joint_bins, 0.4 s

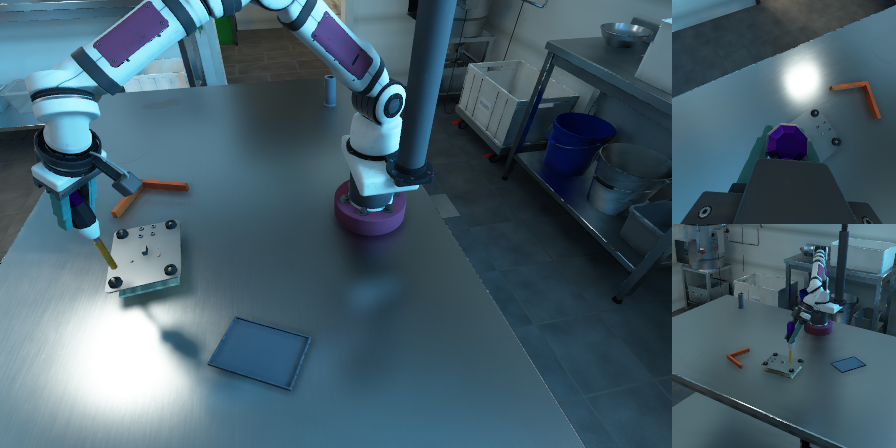R joints -24 39 76 -47 61 57, 536 130 197, 41 -27 -87, -54 -84 1, 32. Camera 218 646 588, -15 -72 -68, -98 20 0

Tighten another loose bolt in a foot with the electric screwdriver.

130 140 109 129 133 120 73
